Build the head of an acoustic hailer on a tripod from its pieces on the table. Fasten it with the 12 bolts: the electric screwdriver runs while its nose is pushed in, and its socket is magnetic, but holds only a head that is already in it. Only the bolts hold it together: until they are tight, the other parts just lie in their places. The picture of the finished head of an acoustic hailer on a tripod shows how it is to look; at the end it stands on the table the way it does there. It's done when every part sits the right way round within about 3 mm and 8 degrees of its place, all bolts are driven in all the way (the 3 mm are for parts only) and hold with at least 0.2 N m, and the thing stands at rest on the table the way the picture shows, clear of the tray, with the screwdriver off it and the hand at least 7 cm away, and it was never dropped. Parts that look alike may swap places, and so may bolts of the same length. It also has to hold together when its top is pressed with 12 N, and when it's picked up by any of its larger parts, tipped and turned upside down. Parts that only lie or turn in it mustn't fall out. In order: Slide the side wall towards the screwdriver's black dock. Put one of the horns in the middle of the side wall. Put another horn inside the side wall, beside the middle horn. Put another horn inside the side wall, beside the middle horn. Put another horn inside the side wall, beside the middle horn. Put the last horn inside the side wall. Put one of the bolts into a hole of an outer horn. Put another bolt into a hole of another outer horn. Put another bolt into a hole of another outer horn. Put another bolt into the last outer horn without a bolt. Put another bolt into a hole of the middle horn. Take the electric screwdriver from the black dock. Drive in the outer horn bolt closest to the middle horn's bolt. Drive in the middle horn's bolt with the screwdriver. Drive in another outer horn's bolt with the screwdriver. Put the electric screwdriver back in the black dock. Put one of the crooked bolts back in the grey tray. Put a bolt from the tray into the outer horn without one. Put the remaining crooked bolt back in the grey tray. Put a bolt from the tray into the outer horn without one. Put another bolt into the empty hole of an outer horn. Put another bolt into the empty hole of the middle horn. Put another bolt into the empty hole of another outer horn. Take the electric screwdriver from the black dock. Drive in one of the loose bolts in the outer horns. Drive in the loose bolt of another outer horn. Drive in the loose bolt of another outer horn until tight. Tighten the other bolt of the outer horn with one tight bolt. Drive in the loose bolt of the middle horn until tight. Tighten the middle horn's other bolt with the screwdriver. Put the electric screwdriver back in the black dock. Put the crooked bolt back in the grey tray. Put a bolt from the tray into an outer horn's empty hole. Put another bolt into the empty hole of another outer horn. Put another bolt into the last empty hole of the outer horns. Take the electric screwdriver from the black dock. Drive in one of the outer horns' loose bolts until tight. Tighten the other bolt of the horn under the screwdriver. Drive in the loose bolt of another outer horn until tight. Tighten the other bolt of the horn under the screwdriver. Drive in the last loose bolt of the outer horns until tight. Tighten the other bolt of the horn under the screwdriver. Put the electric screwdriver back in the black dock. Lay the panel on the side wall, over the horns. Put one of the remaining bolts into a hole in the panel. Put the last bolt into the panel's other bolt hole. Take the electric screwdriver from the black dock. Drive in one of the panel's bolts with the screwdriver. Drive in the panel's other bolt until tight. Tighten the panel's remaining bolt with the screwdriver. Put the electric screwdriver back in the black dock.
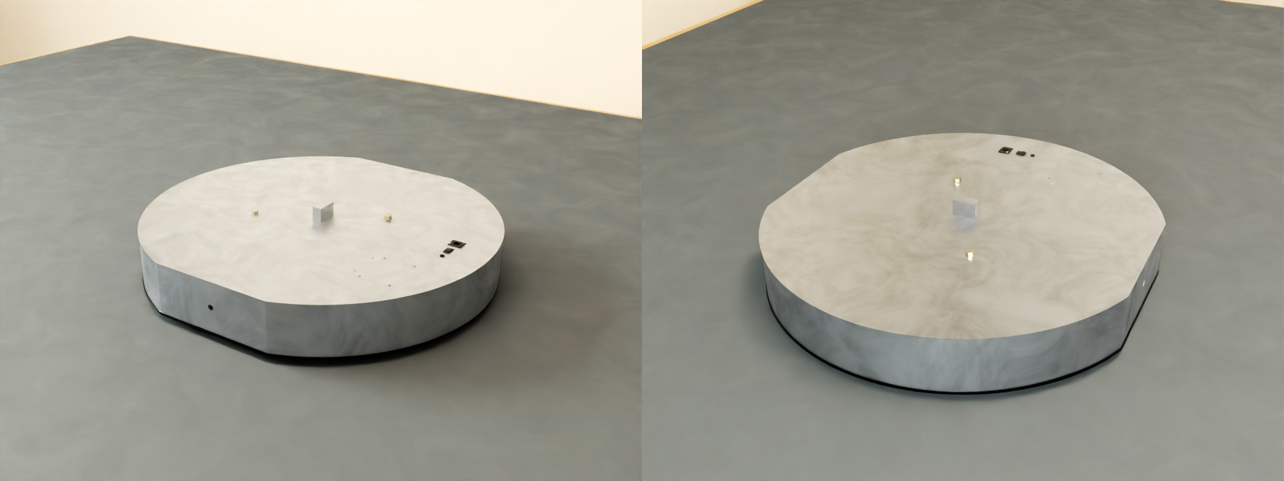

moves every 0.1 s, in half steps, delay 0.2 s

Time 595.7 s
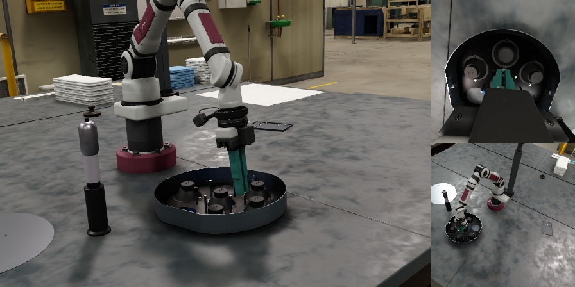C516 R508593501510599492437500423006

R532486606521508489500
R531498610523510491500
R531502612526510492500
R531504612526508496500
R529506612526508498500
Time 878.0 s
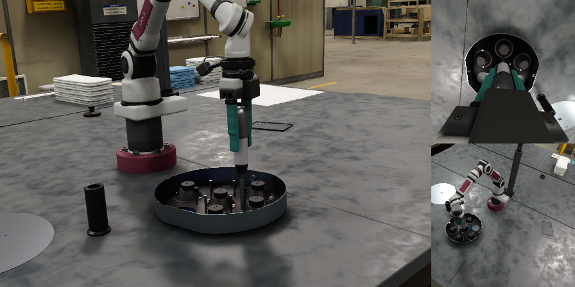C516 R508571499500600497437498422035

R500498500
R500484500
R498466500
R500448500
R506440504
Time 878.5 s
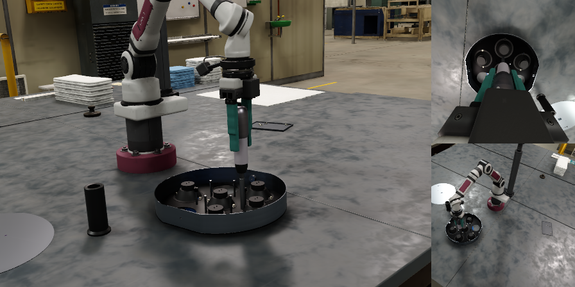C516 R508569499500600497437498422035

R529444518
R554458533
R568478540502500502500
R570498540
R560516533
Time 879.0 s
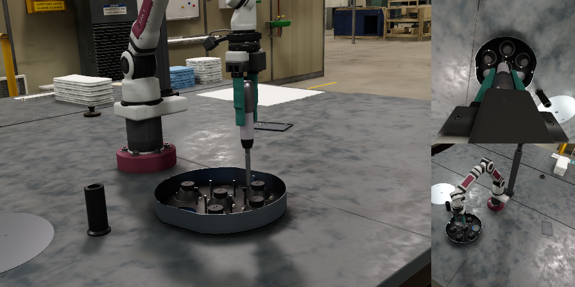C516 R515557503499600497437497422035

R543528523
R525530513
R510524505
R502514502
hold
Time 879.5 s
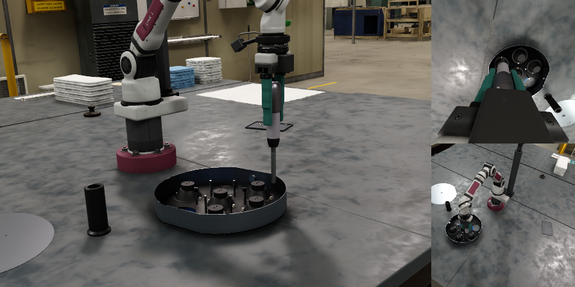C516 R527562509499600498437498422035

hold
hold
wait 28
R498504502
R492522506
R489534511
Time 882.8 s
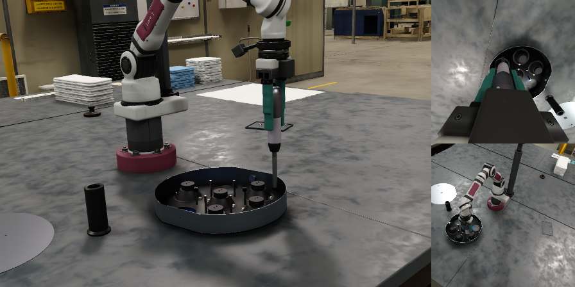C516 R527564509499600498437498422035

R489528511
R494512506
hold
hold
hold
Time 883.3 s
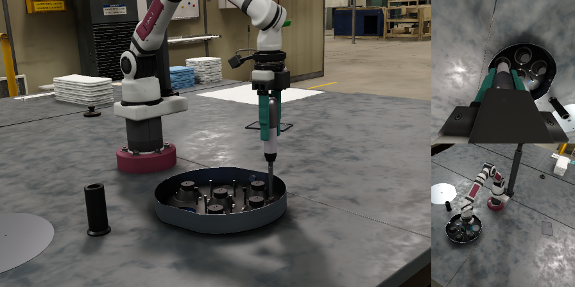C516 R525570511499600498437498422035

hold
hold
hold
R500500500
R500502500
R500502500
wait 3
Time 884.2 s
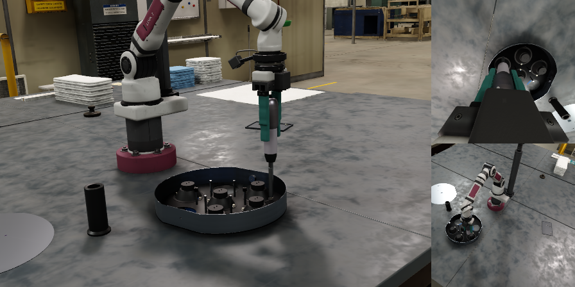C516 R525570511499600498437498422035

hold
hold
hold
hold
R500504500
R500508500
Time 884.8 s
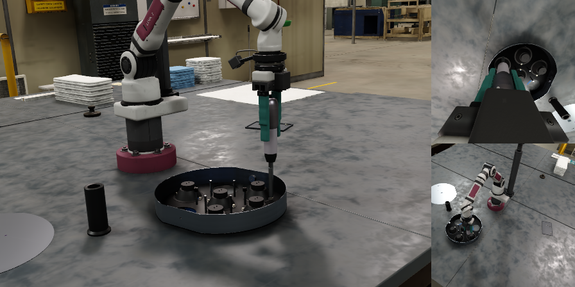C516 R525570511499600498437498422035

R500508500
hold
hold
hold
hold
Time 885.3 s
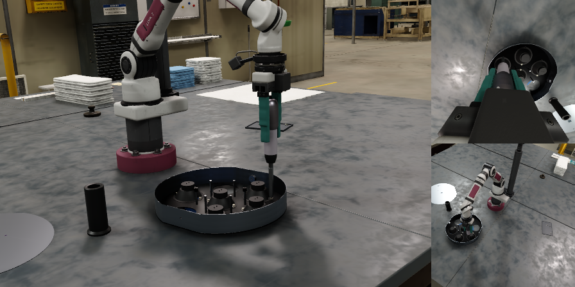C516 R525571511499600498437498422035

hold
R500500502
hold
hold
R500500500
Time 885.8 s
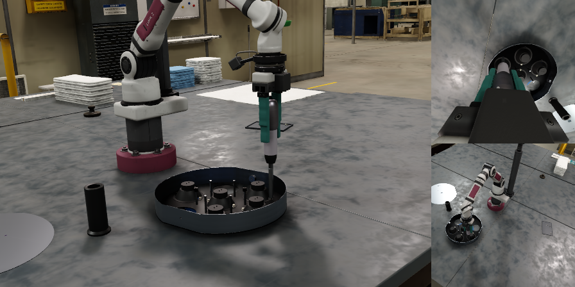C516 R525571511499600497437497422035

hold
hold
hold
hold
hold
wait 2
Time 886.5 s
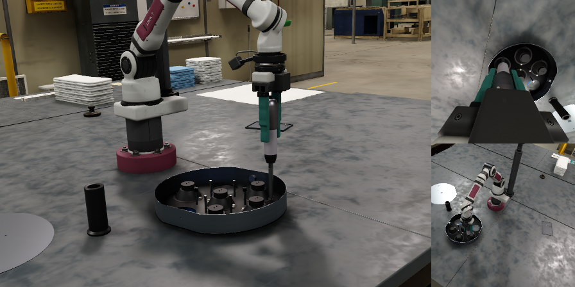C516 R525571511499600498437498422035

hold
hold
hold
hold
hold
hold
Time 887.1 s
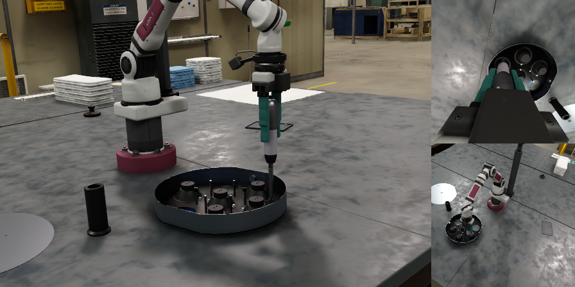C516 R525571511499600498437498422035

hold
hold
hold
hold
hold
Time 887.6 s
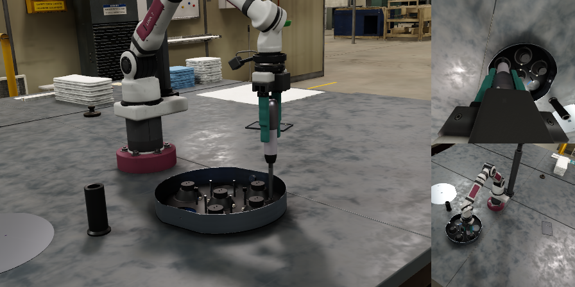C516 R525571511499600498437498422035

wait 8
R500502500
R500504500
R500506500
hold
R500506500
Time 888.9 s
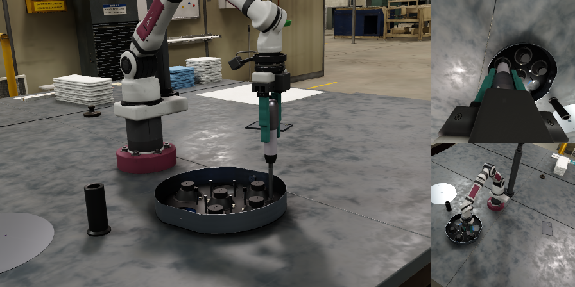C516 R525571511499600498437498422035

hold
R500506500
R500506502
hold
R500506500
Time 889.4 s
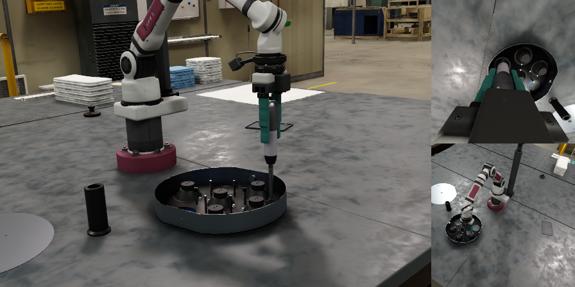C516 R525571511499600498437498422035

R500506500
hold
hold
R500508500
hold
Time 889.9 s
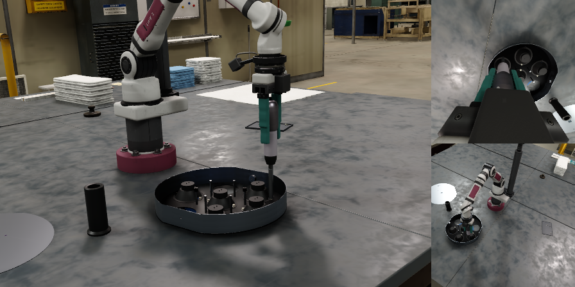C516 R525571511499600498437498422035

hold
hold
hold
hold
R500508502
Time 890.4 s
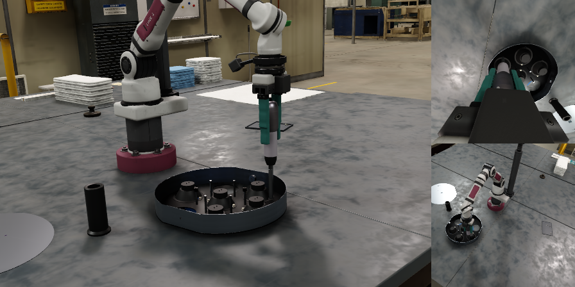C516 R525572511499600498437498422035

hold
hold
R500506500
hold
hold
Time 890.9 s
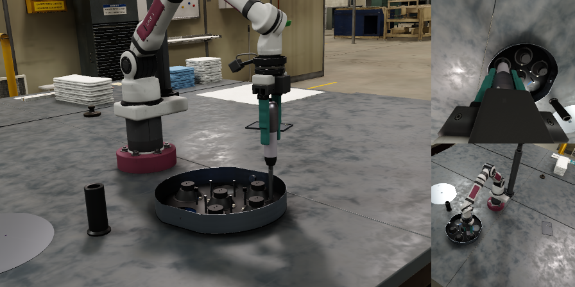C516 R525572511499600497437497422035

hold
R500508500
hold
hold
hold
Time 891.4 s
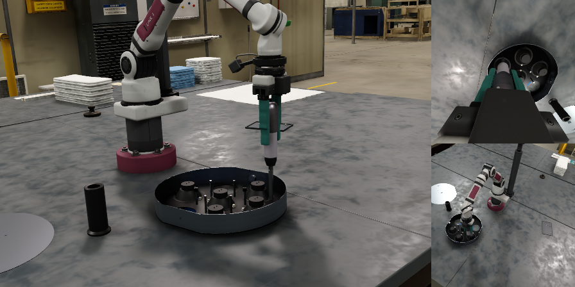C516 R525572511499600498438498422035

hold
hold
hold
hold
R500508502
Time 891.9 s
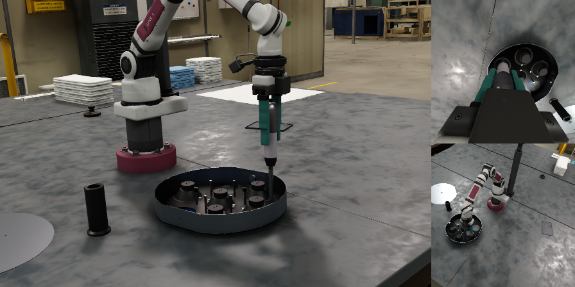C516 R525572511499600498437498422035

hold
hold
hold
hold
hold
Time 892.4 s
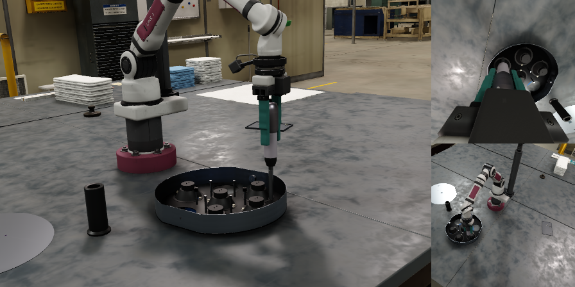C516 R525572511499600497437497422035

hold
hold
hold
hold
hold
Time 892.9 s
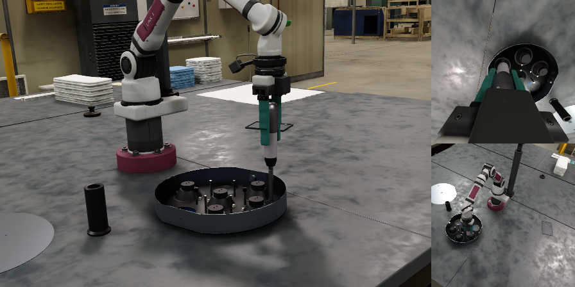C516 R525572511499600497437497422035

hold
hold
hold
hold
hold
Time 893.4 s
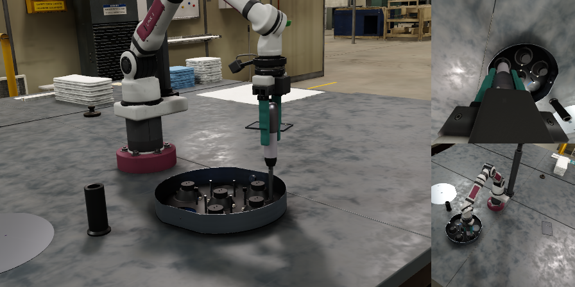C516 R525572511499600497437497422035

hold
hold
hold
hold
hold
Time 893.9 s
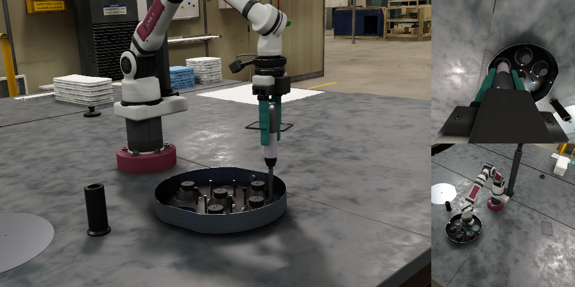C516 R525572511499600497437497422035

hold
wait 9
R500500500
R502482500
R502462502
R500444502
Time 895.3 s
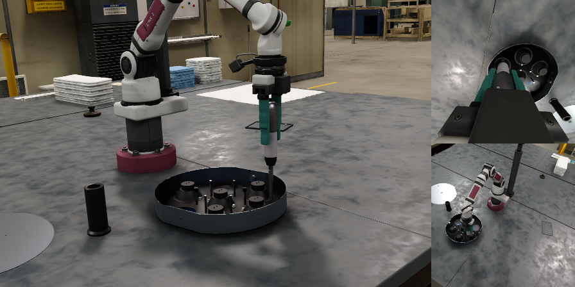C516 R525571511499600498437498422035

R488442507
R463462524
R444484539
R440502544
R448516537
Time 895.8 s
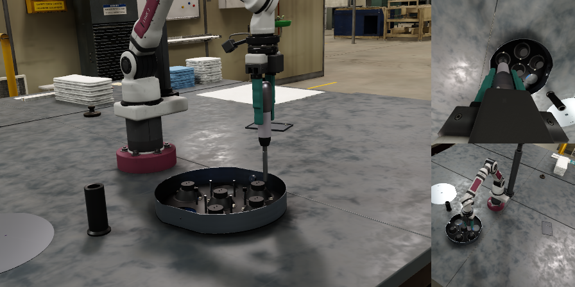C516 R517561517500600497437498422035

R467528524
R483532511
R494526504
R498518502
hold
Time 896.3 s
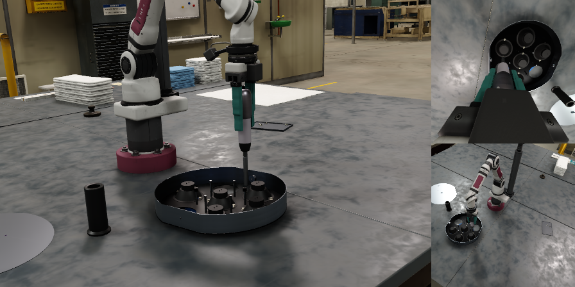C516 R511567521499600498437498422035

hold
hold
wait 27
R500502500
R498506498
hold
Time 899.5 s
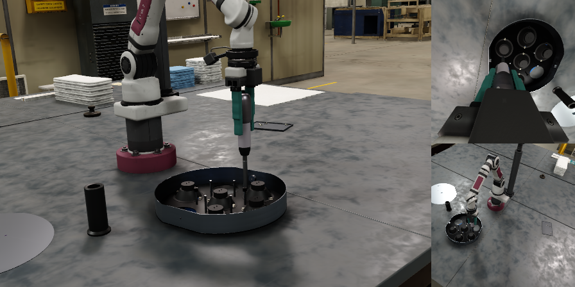C516 R511569522499600498437498422035

R500500500
hold
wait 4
R500500500
R500502500
R500506500
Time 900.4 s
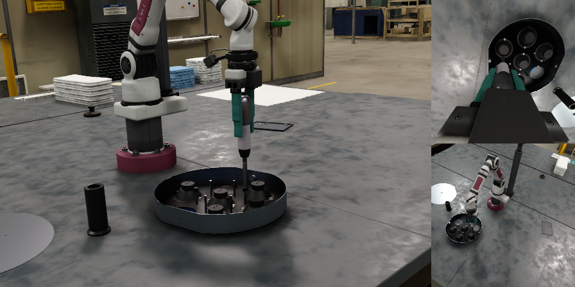C516 R511570521499600498437498422035

R500508500
R500508500
hold
R500504500
R500504500
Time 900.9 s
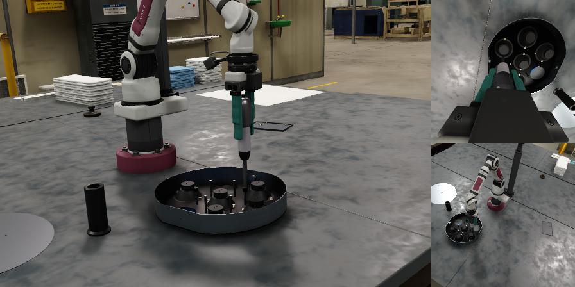C516 R511571521499600498437498422035

R500506500
hold
hold
hold
R500506500
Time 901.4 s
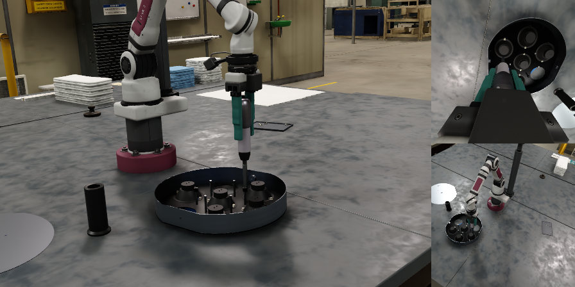C516 R511572521499600498437498422035

hold
hold
R500506500
hold
hold
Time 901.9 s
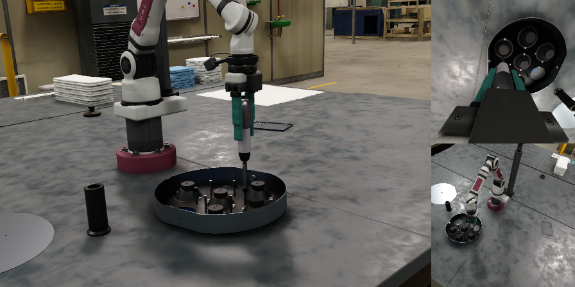C516 R511572521499600498437498422035

hold
R500506500
hold
hold
hold
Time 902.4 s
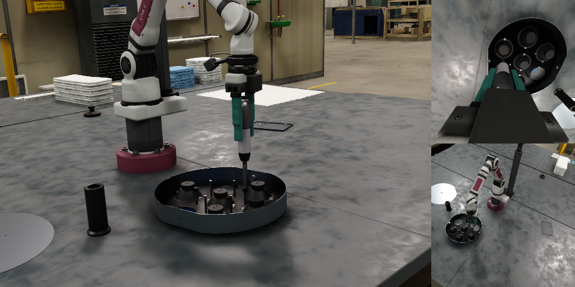C516 R511572521499600498438498421035

R500506500
hold
hold
hold
hold
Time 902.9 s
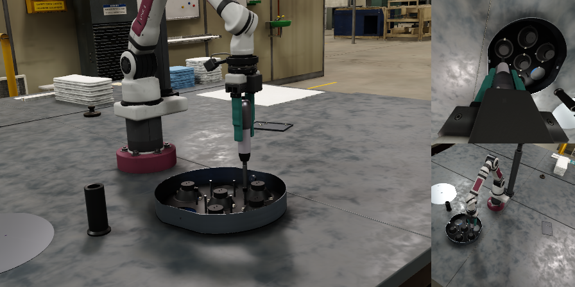C516 R511572521499600498437498422035

hold
hold
hold
hold
hold
